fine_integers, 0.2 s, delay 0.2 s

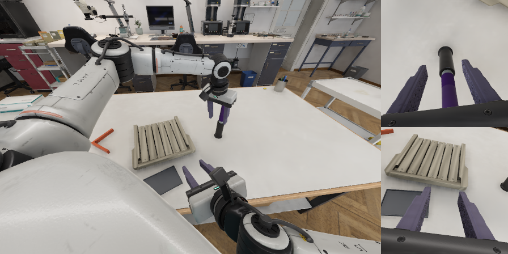R 316 180 927, 40 75 -53, 89 -47 0, 50. L 597 248 927, 24 0 -97, -2 100 0, 64. Base. Head 38 42. Camera 135 52 1308, 58 46 -67, 62 -78 0
31598,18008,92736,-20340,-12311,-11364,5012,59695,24766,92697,-229,28966,-25,6361,0,0,0,6697,7361

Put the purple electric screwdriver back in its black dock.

31605,18008,92729,-20350,-12309,-11370,5069,54241,24659,93419,-227,29088,-3,6361,-2,11,0,6726,7361
